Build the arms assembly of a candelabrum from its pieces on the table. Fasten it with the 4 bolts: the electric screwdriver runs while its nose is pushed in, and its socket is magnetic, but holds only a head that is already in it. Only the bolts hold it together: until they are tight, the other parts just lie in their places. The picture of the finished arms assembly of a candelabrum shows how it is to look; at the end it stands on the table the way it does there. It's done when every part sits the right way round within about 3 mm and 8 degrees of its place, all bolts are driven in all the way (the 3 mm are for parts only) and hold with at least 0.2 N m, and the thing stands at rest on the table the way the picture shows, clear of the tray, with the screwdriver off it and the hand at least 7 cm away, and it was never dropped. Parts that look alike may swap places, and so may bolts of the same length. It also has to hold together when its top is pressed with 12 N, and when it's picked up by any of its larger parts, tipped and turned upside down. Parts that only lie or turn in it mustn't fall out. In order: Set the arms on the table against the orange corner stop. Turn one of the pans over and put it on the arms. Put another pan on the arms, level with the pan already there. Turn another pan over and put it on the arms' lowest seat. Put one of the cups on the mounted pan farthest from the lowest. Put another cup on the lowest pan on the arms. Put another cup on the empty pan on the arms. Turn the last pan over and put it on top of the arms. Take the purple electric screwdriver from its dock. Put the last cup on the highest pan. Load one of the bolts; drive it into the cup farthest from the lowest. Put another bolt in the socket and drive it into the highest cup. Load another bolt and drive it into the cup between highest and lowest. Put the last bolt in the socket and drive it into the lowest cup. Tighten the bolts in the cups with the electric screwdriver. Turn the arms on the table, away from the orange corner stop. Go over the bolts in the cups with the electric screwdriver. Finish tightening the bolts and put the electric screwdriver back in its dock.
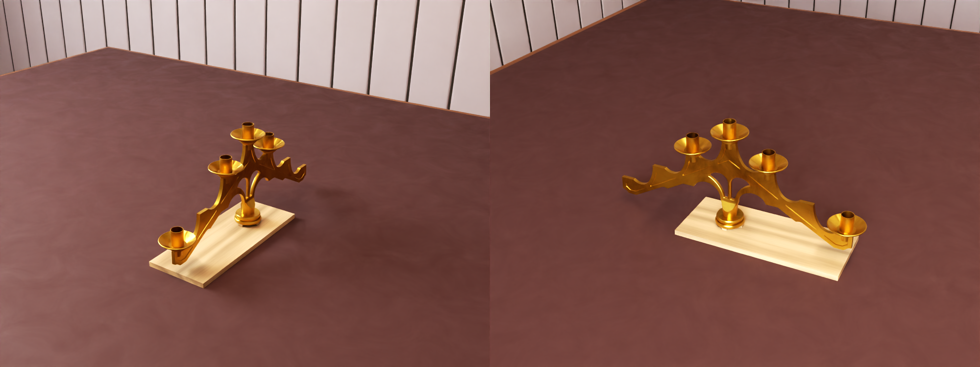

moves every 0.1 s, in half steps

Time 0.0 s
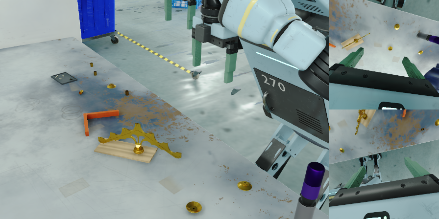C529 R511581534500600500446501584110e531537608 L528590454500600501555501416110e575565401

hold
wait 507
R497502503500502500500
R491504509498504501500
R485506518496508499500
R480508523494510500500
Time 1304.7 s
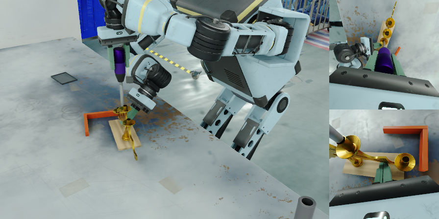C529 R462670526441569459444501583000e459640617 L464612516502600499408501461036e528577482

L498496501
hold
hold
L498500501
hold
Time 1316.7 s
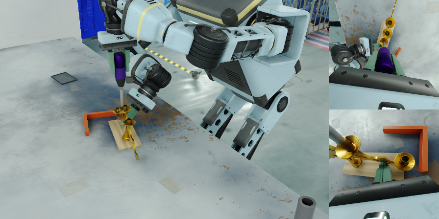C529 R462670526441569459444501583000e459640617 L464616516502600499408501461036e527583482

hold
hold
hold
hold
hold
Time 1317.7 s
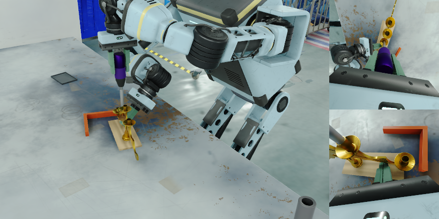C529 R462670526441569459444501583000e459640617 L464616516502600499408501461036e527583482

hold
hold
hold
hold
hold
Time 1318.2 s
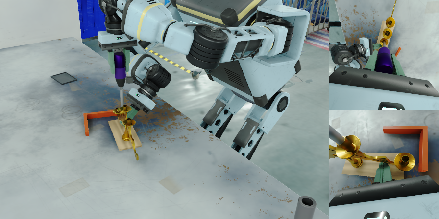C529 R462670526441569459444501583000e459640617 L464616516502600499408501461036e527583482

L497506499
L497510499
L497512499
hold
L497506499
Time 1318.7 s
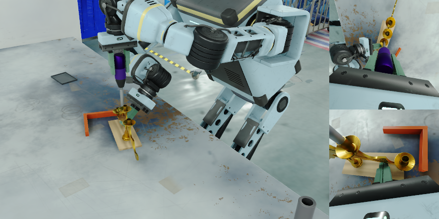C529 R462670526441569459444501583000e459640617 L464616516502600499408501460036e527583482

L497504499
L497506499
L497508499
hold
L497506499
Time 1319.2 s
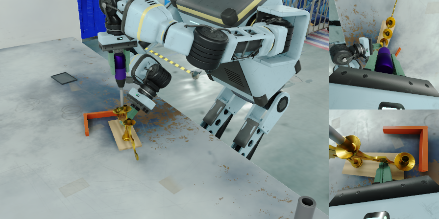C529 R462670526441569459444501583000e459640617 L464616516502600499408501460036e527583482

L497508499
L497510499
L497504499
L497502499
L497506499
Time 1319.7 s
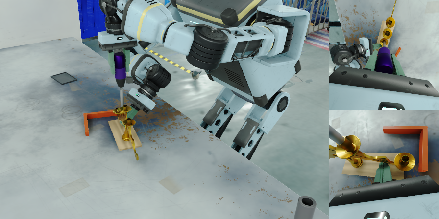C529 R462670526441569459444501583000e459640617 L464616516502600499408501461036e527583482

L497510499
L497508499
hold
L497508499
hold
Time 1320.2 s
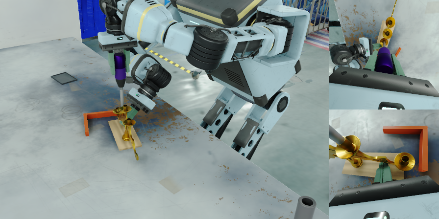C529 R462670526441569459444501583000e459640617 L464616517502600499408501461036e527583482

L497502499
L497496499
hold
L497500499
hold
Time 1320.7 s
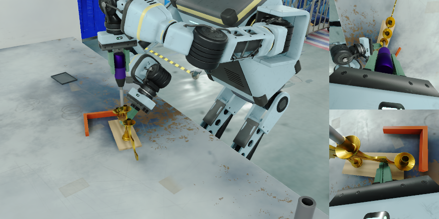C529 R462670526441569459444501583000e459640617 L464616516502600499408501461036e527583482

L497502499
L497500499e484566516
hold
hold
hold
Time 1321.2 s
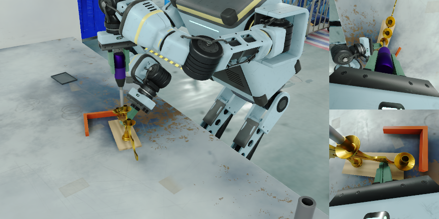C529 R462670526441569459444501583000e459640617 L464616516502600499408502461036e525591484

hold
hold
hold
L497504499
L498502501
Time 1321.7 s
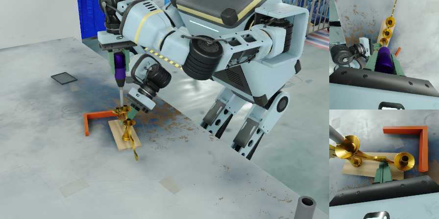C529 R462670526441569459444501583000e459639617 L464616516502600499408501461035e525591484

hold
L497502499
hold
hold
hold
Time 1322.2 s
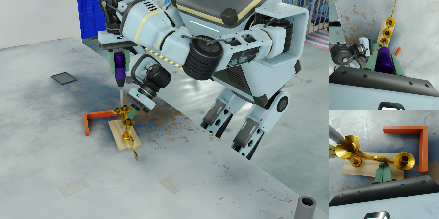C529 R462670526441569459444501583000e459640617 L464616517501600499408501461036e525591484

hold
hold
hold
hold
hold
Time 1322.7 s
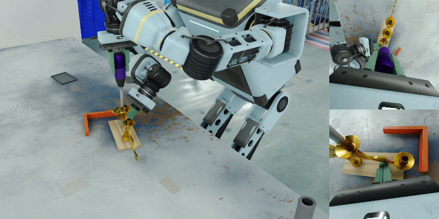C529 R462670526441569459444501583000e459640617 L464616516502600499408501461035e525591484

hold
hold
hold
L497504499
hold
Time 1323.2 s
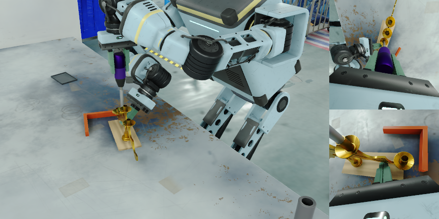C529 R462670526441569459444501583000e459640617 L464616516502600499408501461036e525591484

L499502498
L499502498500500500500
hold
L497504499
L498502501
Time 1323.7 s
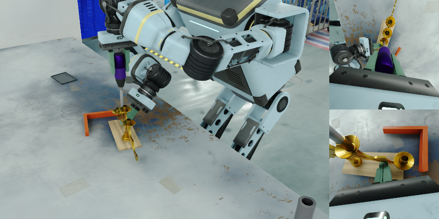C529 R462670526441569459444501583000e459639617 L464616516501600499408501461035e525591484

hold
hold
hold
hold
hold
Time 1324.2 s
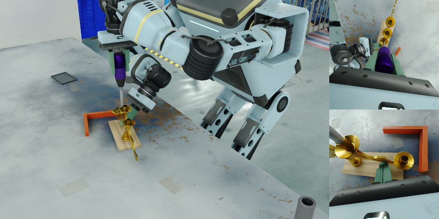C529 R462670526441569459444501583000e459640617 L464616516501600499408501461036e525591484

hold
hold
hold
hold
hold
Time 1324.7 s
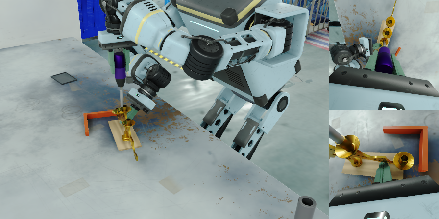C529 R462670526441569459444501583000e459640617 L464616517501600499408500461036e525591484

hold
hold
hold
hold
hold
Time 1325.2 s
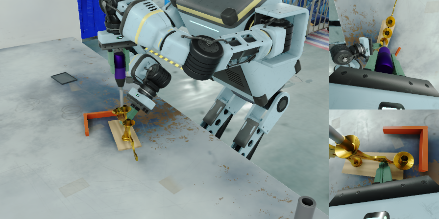C529 R462670526441569459444501583000e459640617 L464616516501600499408501461036e525591484

hold
hold
hold
hold
L499506498
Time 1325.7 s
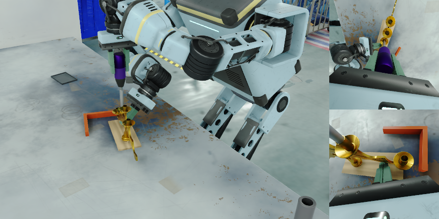C529 R462670526441569459444501583000e459640617 L464615516501600499408501461036e525591484

L499504498
hold
hold
hold
hold
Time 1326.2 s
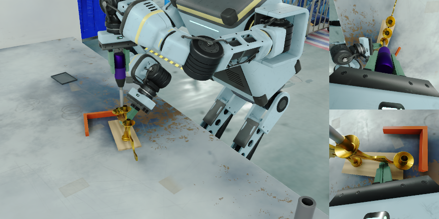C529 R462670526441569459444501583000e459640617 L464616516501600499408500461035e525591484

hold
hold
hold
hold
hold
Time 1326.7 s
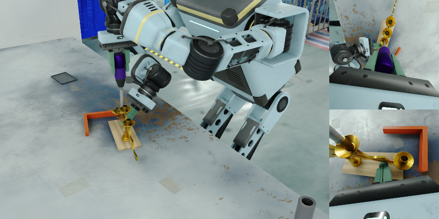C529 R462670526441569459444501583000e459640617 L464615516501600500408501461036e525591484

hold
hold
hold
L497502499
hold
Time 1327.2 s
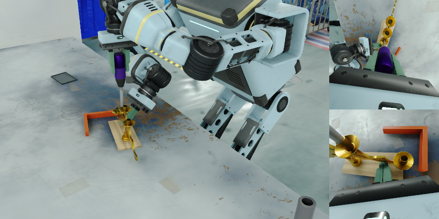C529 R462670526441569459444501583000e459640617 L464615516501600499408500461036e525591484

L497506499
L497510499
L497512499
L497510499
hold
